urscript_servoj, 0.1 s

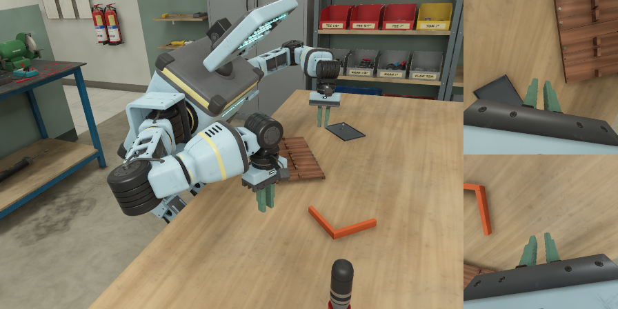R joints 128 70 -79 123 -82 100 79, 429 -330 105, 0 0 -100, -42 -91 0, 17. L joints 140 72 -101 126 103 -79 -31, 421 283 69, 1 -23 -97, -99 -10 2, 13. Torso joints 267. Base. Camera 734 -1055 674, -42 78 -47, 90 44 -7
servoj([2.2336, 1.2248, -1.3848, 2.1493, -1.4312, 1.7524, 1.3709]) # right
rq_move(216) # right
servoj([2.4437, 1.2632, -1.7595, 2.2049, 1.7985, -1.3756, -0.5482]) # left
rq_move(225) # left
set_torso([0.267])
set_base([0.000, 0.000, 0.0000])

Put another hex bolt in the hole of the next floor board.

servoj([2.2097, 1.2242, -1.3848, 2.1488, -1.4484, 1.7404, 1.3678]) # right
servoj([2.4746, 1.2176, -1.7978, 2.1872, 1.7018, -1.4709, -0.1635]) # left
set_torso([0.275])
